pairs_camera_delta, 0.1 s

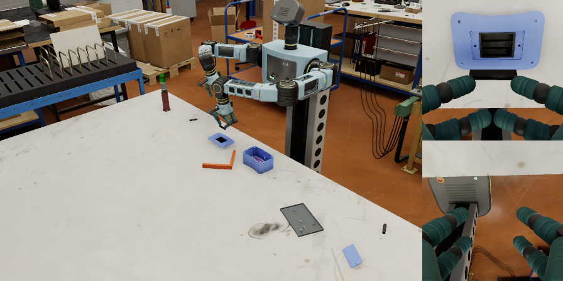R 33 -245 1960, 26 74 61, -59 -38 71, 50, tips 19 -33 131, 19 33 131, -19 32 131, -19 -33 131. L 74 -68 1776, 14 83 54, -58 -38 72, 30, tips 19 23 109, 19 -23 109, -19 -8 107, -19 9 107. Base. Camera 929, -6 -86 -51

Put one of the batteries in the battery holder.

R: rotation rx=+0.1 ry=+0.0 rz=+0.0 grip=+1 thumb thumb_x=+0 thumb_y=+0 thumb_z=+0 index index_x=+0 index_y=+0 index_z=+0 middle middle_x=+0 middle_y=+0 middle_z=+0 ring ring_x=+0 ring_y=+0 ring_z=+0 | L: position x=-1 y=+30 z=+21 rotation rx=-0.1 ry=-0.7 rz=+0.1 grip=-15 thumb thumb_x=+0 thumb_y=-2 thumb_z=-2 index index_x=+0 index_y=+5 index_z=-2 middle middle_x=+0 middle_y=-1 middle_z=+0 ring ring_x=+0 ring_y=+0 ring_z=+0 | base forward=+0 left=+0 turn_left=+0.0
